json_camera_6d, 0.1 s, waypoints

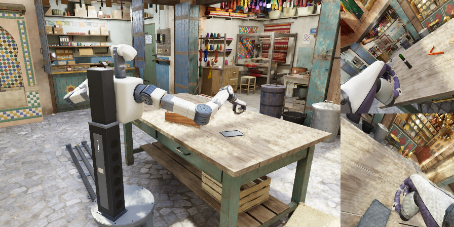R 487 10 1647, 13 94 32, 93 -22 29, 0, tips 17 39 106, 19 52 108, 6 43 70, -10 41 62, -21 39 57. L -465 -250 2134, 29 78 55, -63 59 -51, 0, tips 17 -41 106, 20 -50 107, 7 -44 64, -11 -43 57, -21 -41 52. Base. Camera 609, -1 -96 -28
{"right": {"position": [0.487, 0.010, 1.647], "rotation": [-0.345, -0.258, 0.903, 0.930, -0.225, 0.291], "gripper": 0.000, "thumb": [0.017, 0.039, 0.106], "index": [0.019, 0.052, 0.108], "middle": [0.006, 0.043, 0.070], "ring": [-0.010, 0.041, 0.062], "little": [-0.021, 0.039, 0.057]}, "left": {"position": [-0.465, -0.250, 2.134], "rotation": [0.722, 0.194, -0.664, -0.625, 0.593, -0.507], "gripper": 0.000, "thumb": [0.017, -0.041, 0.106], "index": [0.020, -0.050, 0.107], "middle": [0.007, -0.044, 0.064], "ring": [-0.011, -0.043, 0.057], "little": [-0.021, -0.041, 0.052]}, "base": [0.000, 0.000, 0.000]}

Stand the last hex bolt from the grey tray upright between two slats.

{"right": {"position": [0.487, 0.010, 1.647], "rotation": [-0.344, -0.266, 0.900, 0.930, -0.227, 0.289], "gripper": 0.001, "thumb": [0.018, 0.041, 0.105], "index": [0.019, 0.051, 0.107], "middle": [0.006, 0.043, 0.070], "ring": [-0.010, 0.041, 0.062], "little": [-0.021, 0.039, 0.057]}, "left": {"position": [-0.465, -0.249, 2.134], "rotation": [0.726, 0.195, -0.659, -0.626, 0.584, -0.517], "gripper": 0.000, "thumb": [0.018, -0.044, 0.104], "index": [0.020, -0.047, 0.105], "middle": [0.007, -0.044, 0.065], "ring": [-0.010, -0.042, 0.057], "little": [-0.021, -0.040, 0.053]}, "base": [0.006, 0.013, -0.008]}
